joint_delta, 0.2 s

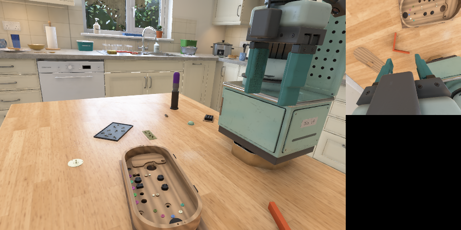R joints -38 15 -1 119 1 46 44, 309 205 300, 0 0 -100, -13 -99 0, 62. Camera 606 414 370, -47 -81 -35, -87 48 7

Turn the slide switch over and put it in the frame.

R549509472519512472484500
